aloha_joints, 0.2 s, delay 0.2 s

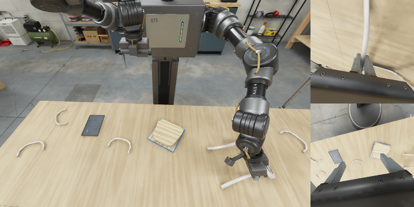R joints 119 22 -83 132 -84 32 -156, 364 -130 359, 0 0 -100, 1 100 0, 103. L joints 90 15 -127 48 -63 -4 -143, 717 370 85, 27 39 -88, -96 9 -25, 13. Torso joints 730. Base. Camera 910 -15 713, -67 -5 -74, -5 100 -2
[1.563, 0.259, -2.224, 0.835, -1.091, -0.078, -2.500, 0.11, 2.084, 0.383, -1.442, 2.309, -1.465, 0.564, -2.718, 0.94, 0.730, 0.000, 0.000, 0.000]

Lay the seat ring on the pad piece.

[1.661, 0.359, -2.148, 1.074, -1.137, -0.157, -2.358, 0.00, 2.192, 0.374, -1.649, 2.290, -1.218, 0.511, -2.218, 0.36, 0.730, 0.000, 0.000, 0.000]
